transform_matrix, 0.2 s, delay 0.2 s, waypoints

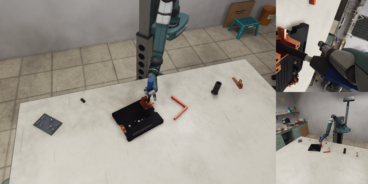R 226 -623 138, -35 -83 -44, 93 -38 -1, 0, tips 65 96 79, 21 35 83, 5 31 73. Base. Camera 612 -1255 1047, -36 54 -76, 83 56 0
matrix: 0.155 0.926 -0.346 0.226 0.407 -0.378 -0.831 -0.623 -0.900 -0.012 -0.436 0.138; gripper: 0.000; thumb: 0.065 0.096 0.079; index: 0.021 0.035 0.083; middle: 0.005 0.031 0.073
base: 0.000 0.000 0.000

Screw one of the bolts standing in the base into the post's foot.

matrix: 0.155 0.925 -0.346 0.226 0.401 -0.379 -0.834 -0.623 -0.903 -0.010 -0.430 0.140; thumb: 0.064 0.096 0.080; index: 0.022 0.035 0.073; middle: 0.005 0.035 0.063
base: -0.001 0.000 0.000
